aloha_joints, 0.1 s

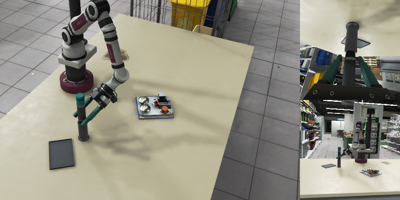R joints 25 40 117 -90 71 134, 219 -325 877, -41 -71 -57, 87 -50 0, 54. Camera 786 -1160 1820, -24 73 -64, 93 36 7
[0.444, 0.696, 2.041, -1.578, 1.231, 2.335, 0.67]

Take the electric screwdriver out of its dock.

[0.446, 0.698, 2.045, -1.584, 1.225, 2.342, 0.67]
